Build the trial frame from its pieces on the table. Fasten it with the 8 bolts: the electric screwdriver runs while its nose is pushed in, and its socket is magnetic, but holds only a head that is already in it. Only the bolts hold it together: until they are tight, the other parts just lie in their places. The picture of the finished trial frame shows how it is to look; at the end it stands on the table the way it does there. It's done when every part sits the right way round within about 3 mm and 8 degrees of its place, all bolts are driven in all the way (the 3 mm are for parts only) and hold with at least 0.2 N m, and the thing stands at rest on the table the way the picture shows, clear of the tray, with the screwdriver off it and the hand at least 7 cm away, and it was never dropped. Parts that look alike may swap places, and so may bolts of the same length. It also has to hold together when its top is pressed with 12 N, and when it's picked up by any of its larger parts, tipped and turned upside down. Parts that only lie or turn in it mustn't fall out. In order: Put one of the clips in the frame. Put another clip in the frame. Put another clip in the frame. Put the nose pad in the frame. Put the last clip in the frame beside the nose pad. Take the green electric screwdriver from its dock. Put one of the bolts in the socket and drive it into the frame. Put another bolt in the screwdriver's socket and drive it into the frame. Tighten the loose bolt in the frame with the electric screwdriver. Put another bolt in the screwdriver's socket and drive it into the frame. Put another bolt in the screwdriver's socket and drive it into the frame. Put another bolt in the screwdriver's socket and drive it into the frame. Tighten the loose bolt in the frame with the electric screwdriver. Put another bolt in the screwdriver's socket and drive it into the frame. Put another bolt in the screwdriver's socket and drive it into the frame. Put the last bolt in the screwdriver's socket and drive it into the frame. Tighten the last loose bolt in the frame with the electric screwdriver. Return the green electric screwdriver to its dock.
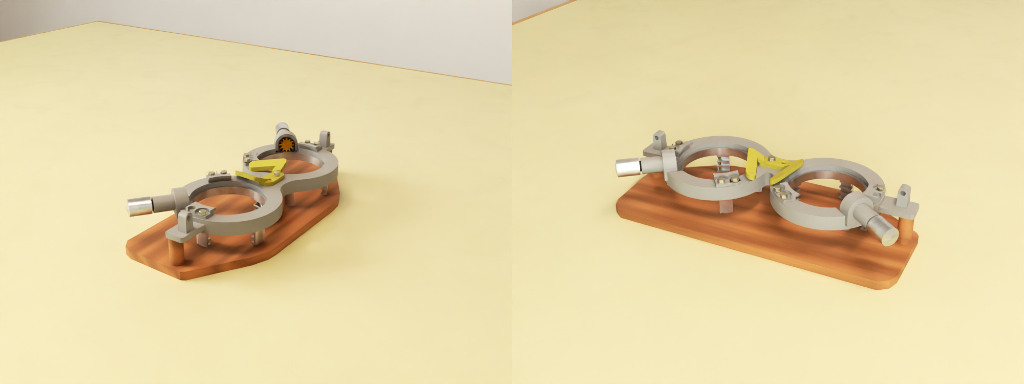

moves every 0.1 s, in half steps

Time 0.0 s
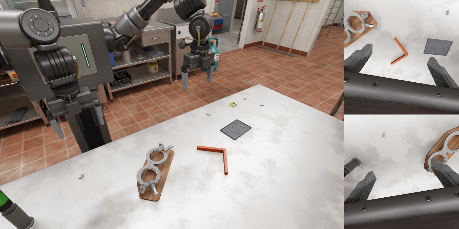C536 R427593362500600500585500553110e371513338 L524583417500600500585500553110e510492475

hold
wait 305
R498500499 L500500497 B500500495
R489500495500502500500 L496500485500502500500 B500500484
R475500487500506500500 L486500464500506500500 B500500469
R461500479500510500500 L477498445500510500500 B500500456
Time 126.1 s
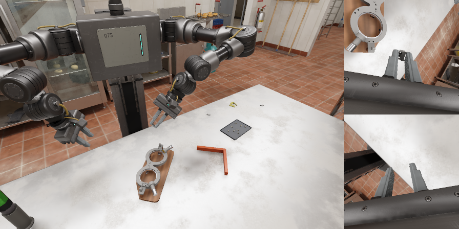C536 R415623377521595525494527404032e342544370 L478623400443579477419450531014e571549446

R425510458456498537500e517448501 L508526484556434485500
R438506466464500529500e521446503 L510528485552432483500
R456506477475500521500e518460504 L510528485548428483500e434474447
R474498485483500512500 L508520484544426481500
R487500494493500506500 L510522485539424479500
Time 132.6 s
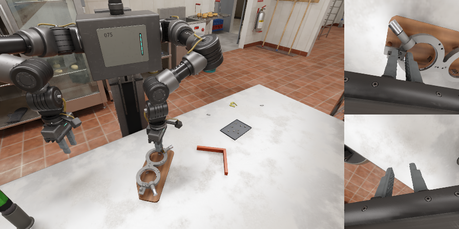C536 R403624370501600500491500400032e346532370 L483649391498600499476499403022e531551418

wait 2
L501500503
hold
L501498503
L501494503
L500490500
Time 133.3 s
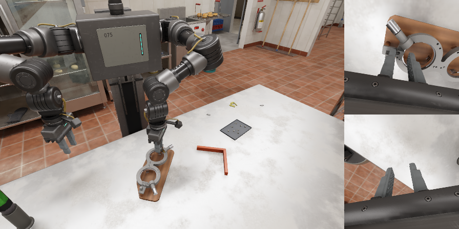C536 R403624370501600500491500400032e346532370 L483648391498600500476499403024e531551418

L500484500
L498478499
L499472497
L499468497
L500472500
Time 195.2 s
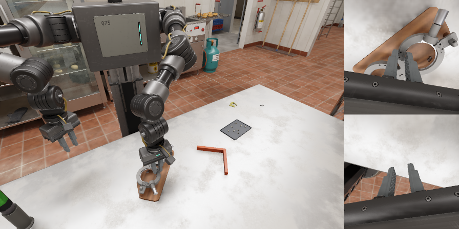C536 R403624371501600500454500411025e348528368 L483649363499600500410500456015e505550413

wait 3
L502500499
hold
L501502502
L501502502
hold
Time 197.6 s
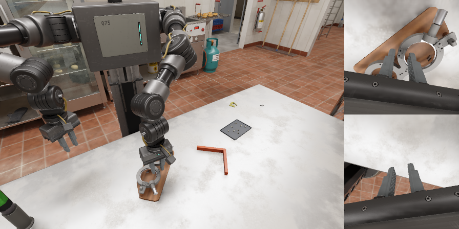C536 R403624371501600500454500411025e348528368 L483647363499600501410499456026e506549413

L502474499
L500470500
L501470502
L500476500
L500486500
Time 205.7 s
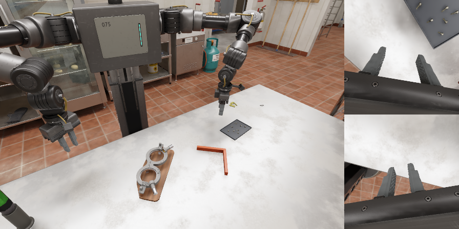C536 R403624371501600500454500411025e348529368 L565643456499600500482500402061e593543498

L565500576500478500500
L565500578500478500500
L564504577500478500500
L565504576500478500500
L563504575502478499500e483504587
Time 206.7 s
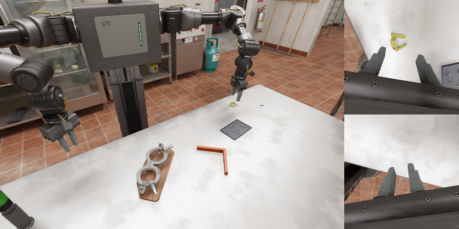C536 R403624371501600500454500411025e348529368 L594644491499600500516500401061e587542541

L510500509
hold
hold
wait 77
L500498500500500500493
L500502500500496500500
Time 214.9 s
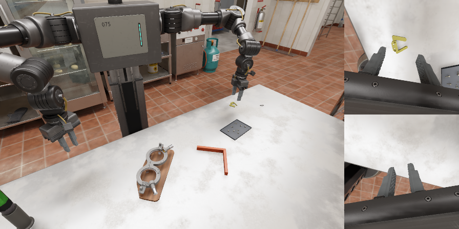C536 R403624371501600500454500411025e348529368 L595644492499600500517500402061e586542543

L498508501500490500500
L497518503502480499494
L497528503502468499500
L497536503499462498500
L498540507499460498500
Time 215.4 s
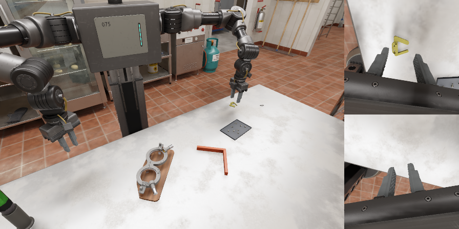C536 R403624371501600500454500411025e348529368 L595650493500600500539500408050e587543540

L498538504500466500500
L500536503498474501500
L500528503498484501500
L498520501500494500500
L499512498
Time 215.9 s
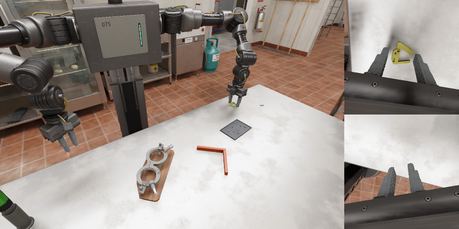C536 R403624371501600500454500411025e348529368 L595658494499600500557500418050e589544536

L500506500500500500493
L500504500
hold
hold
L500504500500502500493
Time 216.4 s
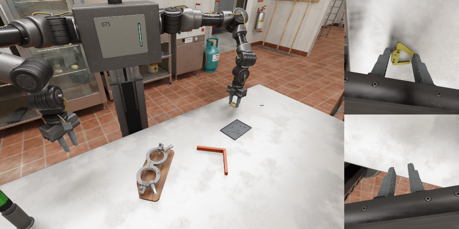C536 R403624371501600500454500411025e348529368 L595659493500600500558500418043e589544535

hold
L500504500500500500493
hold
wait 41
L500502500
L500498500
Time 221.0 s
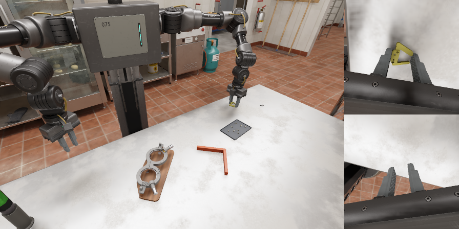C536 R403624371501600500454500411025e348529368 L595659493500600500557500418038e589544535

L500494500
L496482498500502503500
L491474495498506504500
L479468487496512508500
L465468477494520515500
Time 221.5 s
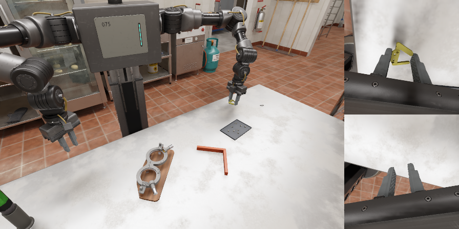C536 R403624371501600500454500411025e348529368 L591653491495600498552501414038e588543538

L448470463492528522500
L432472453487536529500
L421474446482542531500
L413474442476546533500
L413476442473544533500
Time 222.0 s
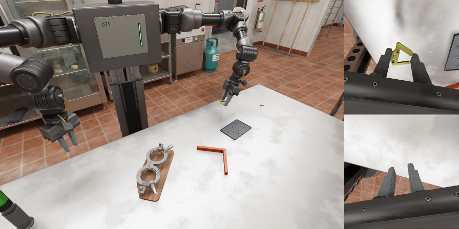C536 R403624371501600500454500411025e348529368 L571646478466594490517495402038e589543535

L415474441470544533500
L410474439467544532500e509502461
L409474440464540532500
L409472440460538530500
L412470441457538530500
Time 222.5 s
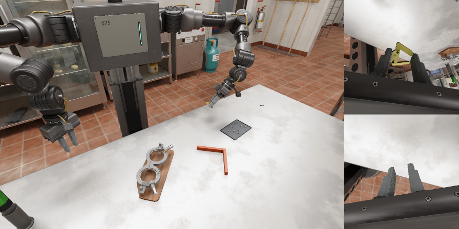C536 R403624371501600500454500411025e348528368 L547638461436574481484463408038e591545525

L416470440456534529500
R501500502500500500535 L416472440453530528500e506518451
R507498505502494496500 L415472441451528528500
R515496508504488489500 L417470441449524527500
R531494516506478479500 L416468443448520525500
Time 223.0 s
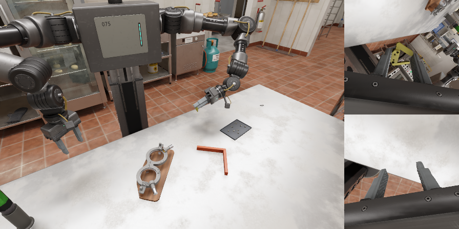C536 R406623372506600502460504408060e347529369 L524630445414545475477423440038e592551512

R547490526508466470500 L415466441445518525500
R563484536508454457500 L415466438444516526500
R577480543505444444500 L415468438444512526500
R585476546500442435500e445540525 L416468440442508525500
R585472546497442430500 L417468444442504525500e472566438
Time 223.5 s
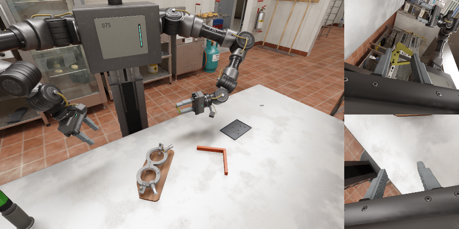C536 R425619383546587518511514402060e336536373 L501621429404510473493401490038e589566497

R585470546490444428500 L419468443442500525500
R585466543484450425500 L419468440442496525500
R581472544480456423500 L419472440444492526500
R581470542476464424500 L422470440445490525500
R574474540477474431500 L427474446453488521500
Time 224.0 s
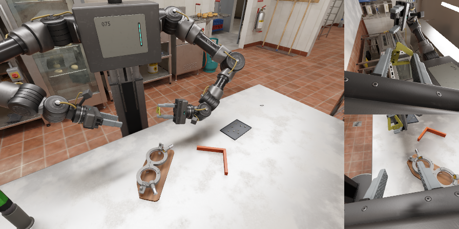C536 R447610395582547533549475416060e331552376 L480613414407474474514410541038e576586480

R566480536478482443500 L435476453460488518500
R557486531484488456500 L445480462469490516500
R545492523490492472500 L457484473479492509500
R530498514494496484500 L472490485489494506500
R518500509498500494500 L482496491
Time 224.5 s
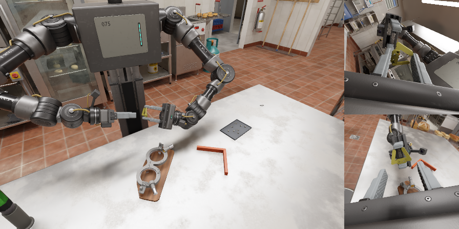C536 R459608400589526537545452425060e338564376 L468608406413459474519423560038e563598471

R507502505 L492500496500500500500
R503500503
hold
hold
R500500500
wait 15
R504502502
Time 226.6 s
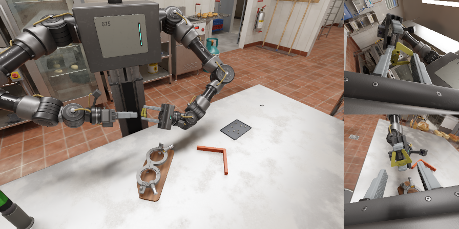C536 R460608401589526536545452425060e338565376 L467608406413459474519423560038e562598470

R511504504502498499500
R520508509
R527510511502498499500
R529510513502496499500
R526508510
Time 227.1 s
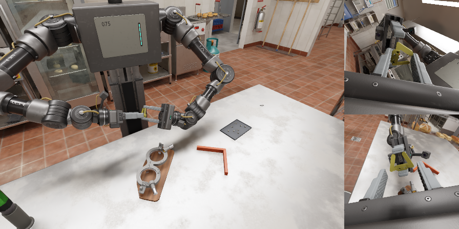C536 R465610403589525539546452425060e344568374 L467608406413459474519423560038e562598470

R522506508
R516504507
R509502505
R505502503
hold
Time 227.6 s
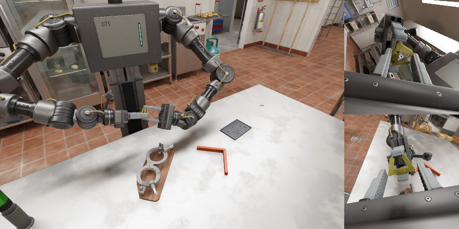C536 R470611405589524539546452425060e348571374 L467608406413459474519423560038e562598470

hold
R500500500500500500495
hold
R500500500500500500495
R500500500500500500495
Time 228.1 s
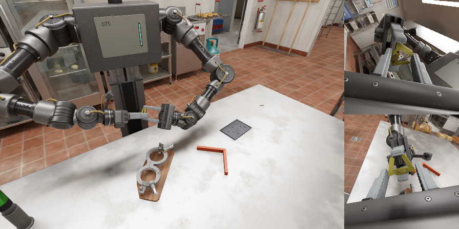C536 R470611405589524539546452425053e348571374 L467608406413459474519423560038e562598470

R500500500500500500495e503494497
R500498500500500500495
hold
R500500500500500500495
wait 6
L500500500500500500514
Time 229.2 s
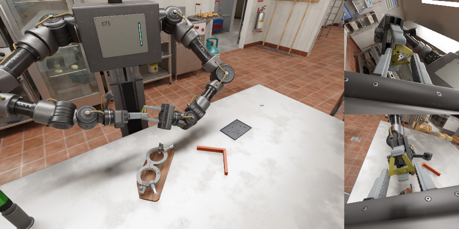C536 R470611405589525539546452425050e349570373 L467608405413459474519423560038e562598470

L500500500500500500512
hold
hold
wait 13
L501500502
R497498500 L504502502
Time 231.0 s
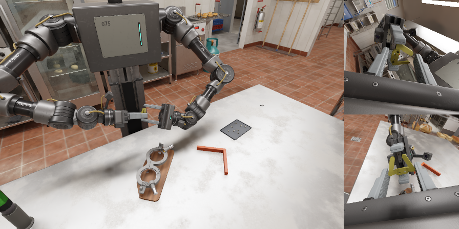C536 R470611405589525539546452425050e349570373 L468608406413459474519423560050e562598470

R492496496 L509504505
R488498492500500503500 L518506506
R486502486502502509500 L526508510500500497500
R489508478508506522500 L537512513502500490500e527474511
R496518470511510538500 L545516517506500482500
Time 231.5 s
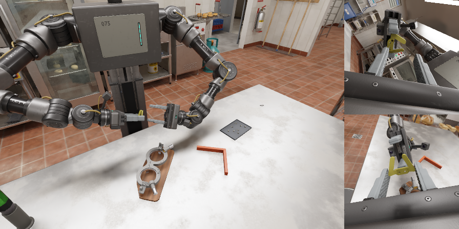C536 R466612401586533538549461422050e347566373 L475611408411464474515421559050e566595473

R504530461514516554500 L554520518510500468500
R513540453517522567500 L563520520514500454500
R519546448517532577500 L575520521517502439500
R521550444512540581500 L580522522521502428500
R520550442507546580500e647428477 L586522522521502422500
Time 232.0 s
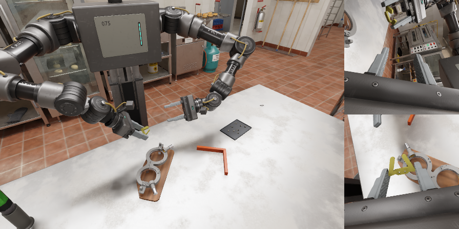C536 R470623389563573527540500408050e367551364 L491616413405509472478415548050e584567478

R518548443503550578500 L589522525523502421500e537362513
R516546445496554573500 L590520527524502420500
R516544448491554567500 L594518526525502417500
R513548456488546554500 L597520529526502419500e497414481
R511544463486538543500 L601514528524502420500
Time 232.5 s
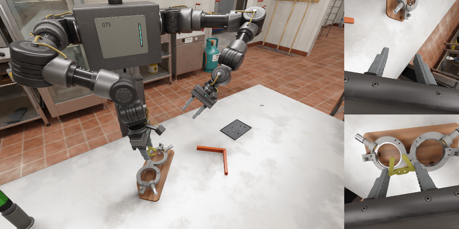C536 R475637373511599505485506401050e409541368 L519622421443580483420449531050e589537479

R505538478490526529500 L600512529523500421500
R504528489493514516500 L591506525522500427500e471442433
R502524499 L576504523520502437500
R500514500 L557504515514502452500
R500508500500500500500 L539504509509500467500
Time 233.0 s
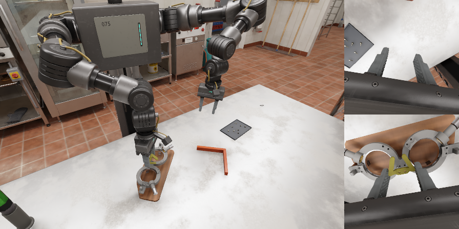C536 R475643371500600500476500403050e421545374 L540624427494600498404494526050e583524466

L522500505506500479500
L511500504
hold
hold
hold
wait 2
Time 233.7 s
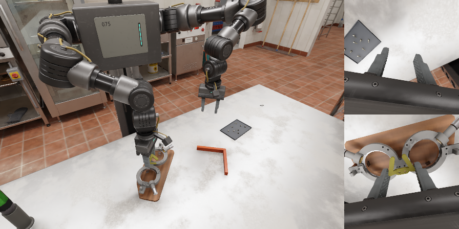C536 R476643371500600500476500403050e422545374 L542624428500600500404500526050e580522462

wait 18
R498502501
R498506501
R500510500
R500514500
R498516501
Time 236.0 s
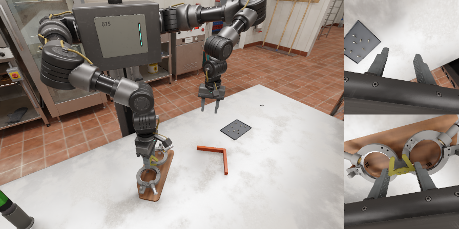C536 R475645371500600500476500403050e422546374 L542624428500600500404500526050e580522462

R500514500
R500510500
hold
R500502500
hold
hold
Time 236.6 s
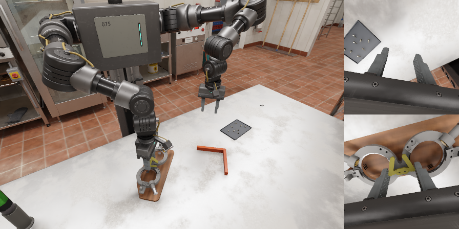C536 R476647371500600500476500403050e422548374 L542624428500600500404500526050e580522462

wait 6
R499502498
hold
R498504501
R500506503
R501506502
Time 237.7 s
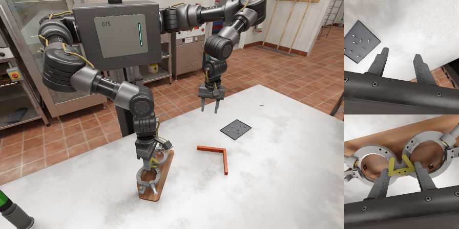C536 R475648371500600500475500403050e422548374 L542624428500600500404500526050e580522462

hold
hold
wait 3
R500502500500500500514
R500502500500500500511
hold
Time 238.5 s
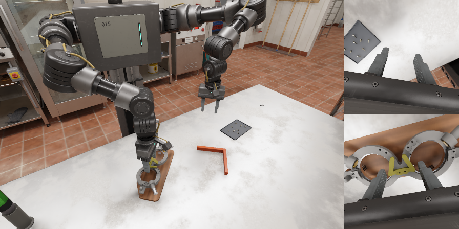C536 R475649371500600500475500403063e422549374 L542624428500600500404500526050e580522462

hold
hold
R500498500
R500496500
R500492500
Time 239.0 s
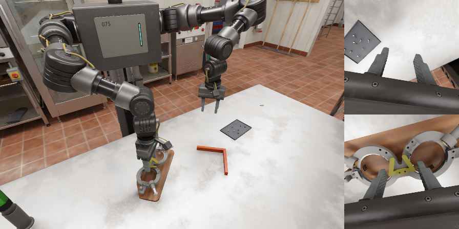C536 R476648371500600500476500403061e422549374 L542624428500600500404500526050e580522462

R500490500
R500486500
R498478501
R498472501
R500468500
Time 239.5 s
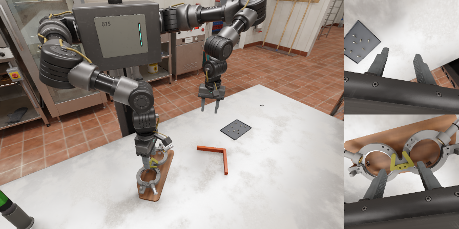C536 R475644371500600500476500403061e422545374 L542624428500600500404500526050e580522462

R499472498
R499482498
R500490500
hold
hold
hold
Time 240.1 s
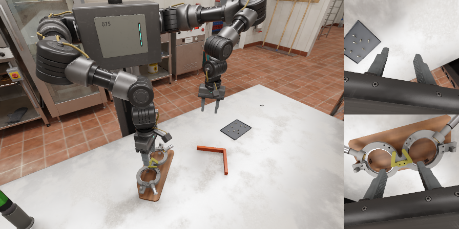C536 R476639371500600500475500403061e421542373 L542624428500600500404500526050e580522462

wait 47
R497498500 L501500502500498500493
R490498500 L509502505500494500500
R480496498 L520504512500488500500e515514521
R466492500 L532506520500476500493e526530541
R450490500 L547508531500464500493
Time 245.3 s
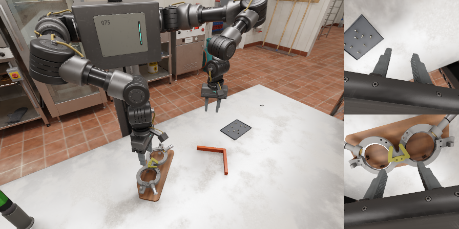C536 R472638371500600500476500403061e417541371 L545624429500600500402500520040e584525467

R433488501 L563512544500452500493
R419482500 L576512551500444500493
R413482502 L580514556500442500493
R411482499 L583516559500440500495
R409482497 L585518559500438497500
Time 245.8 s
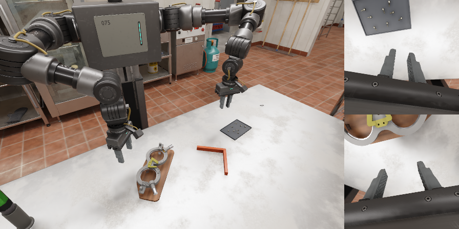C536 R450634371501600499476500403061e396537364 L566629444499600500406499465024e592531491

R411482499 L584516555500438497500
R409482500 L585516552500436500500
R409482500 L583516550500438500500
R408482501e412478503 L583514553502438499500
R409480500 L584512555502438499500
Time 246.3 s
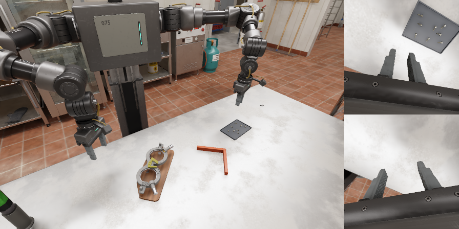C536 R425629371501600500475500403061e371532363 L589633458499600500442500419024e593536512

R413480499 L584514555499440498500
R418482498 L586516556499438498500
R432486499 L584518557502438499500
R449490501 L583520559502438499500
R466494500 L584522557500438500500
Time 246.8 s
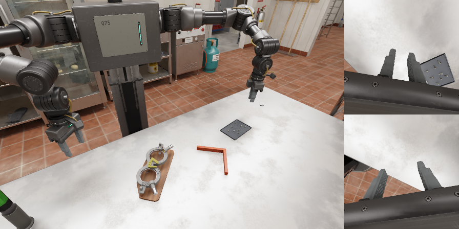C536 R406625371501600500476500403061e351529367 L612638474499600500497500400024e592539523

R480498498 L584520555499440498500
R492500499 L582518552500442497500
L575516547502444499500
R500500500 L565512537502452499500
L551510530499464498500
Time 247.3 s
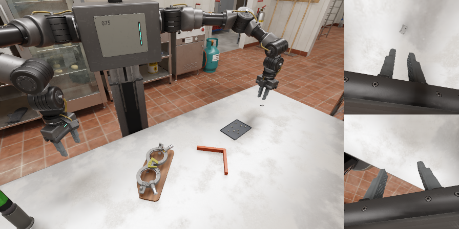C536 R403624370500600500475500403061e348529368 L633642487499600500548501412024e592542521

L535508520499476498500
L520504512502488499500
L508500504502496499500
L501500502
hold
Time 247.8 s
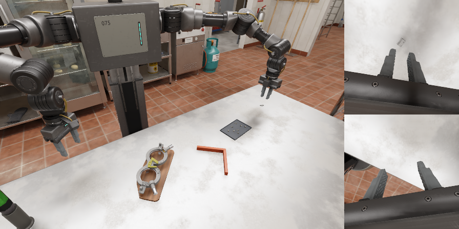C536 R403624370500600500475500403061e348529368 L638644490500600500558500419024e592543518

hold
hold
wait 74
L500500500500500500507
L500500500497494500500
L498502501494488499500
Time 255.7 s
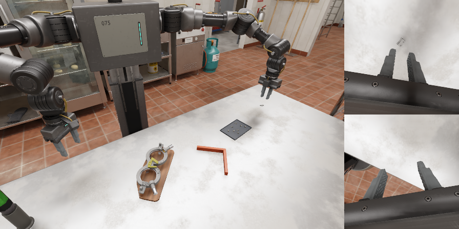C536 R403624370500600500475500403061e348529368 L638644490500600499561499421030e592543519

L498508501486476499500
L503512500479462499500
L501514502470444501500
L502516499461432504500
L502518499458426509500
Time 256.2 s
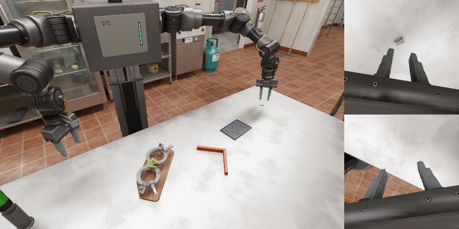C536 R403624370500600500476500403061e348529368 L639647490504597478587486453031e590544531

L502518499455426514500
L502520499456432519500
L500520500460442520500
L500520500467456517500
L500522500475470513500
